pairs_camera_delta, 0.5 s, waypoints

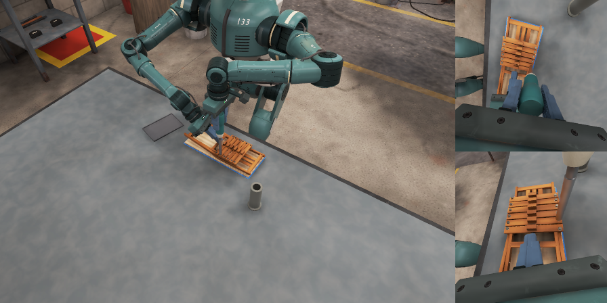R -35 -47 1215, 67 67 32, -41 69 -59, 0. L -26 -97 1051, 1 65 76, -56 64 -53, 34. Base. Camera 1704, 0 -65 -76

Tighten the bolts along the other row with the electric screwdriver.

R: position x=-1 y=+2 z=+4 rotation rx=+0.4 ry=-0.2 rz=+0.1 grip=+1 | L: position x=+0 y=+2 z=+3 rotation rx=+0.1 ry=-0.1 rz=+0.2 grip=-34 | base forward=+0 left=+0 turn_left=+0.0
